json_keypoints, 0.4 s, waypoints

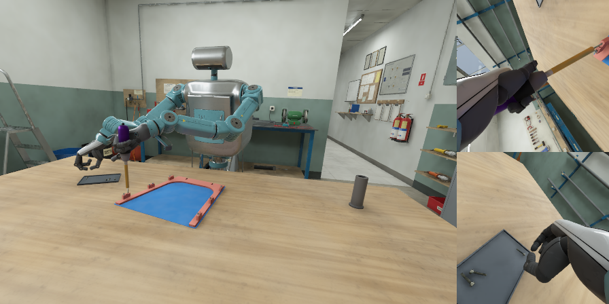R 657 -298 32, 7 6 -100, 76 -65 2, 0, tips 18 37 106, 19 58 108, 6 44 74. L 764 25 180, 88 32 -35, -33 94 5, 0, tips 66 -95 79, 21 -30 75, 5 -27 62. Base. Camera 1187 598 353, -89 -40 -24, -42 91 4
{"right": {"points": [648.2, -304.9, 152.0, 649.2, -291.5, 32.3, 664.3, -304.6, 32.6], "thumb": [17.7, 36.7, 106.2], "index": [18.5, 57.6, 107.7], "middle": [6.4, 43.7, 74.4]}, "left": {"points": [658.8, -13.1, 221.8, 761.1, 34.8, 180.1, 767.6, 15.9, 179.2], "thumb": [65.9, -95.5, 79.1], "index": [21.1, -29.8, 74.8], "middle": [5.3, -27.2, 62.5]}, "base": [0.0, 0.0, 0.000]}

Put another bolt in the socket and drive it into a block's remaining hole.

{"right": {"points": [648.0, -304.9, 152.2, 648.9, -291.4, 32.5, 664.3, -304.7, 32.9], "thumb": [16.9, 36.9, 106.6], "index": [18.1, 57.7, 108.3], "middle": [6.3, 43.5, 74.2]}, "left": {"points": [658.4, -12.6, 221.0, 760.5, 35.5, 178.8, 767.1, 16.1, 177.9], "thumb": [64.6, -95.4, 80.1], "index": [21.5, -30.0, 67.1], "middle": [5.5, -32.3, 57.4]}}
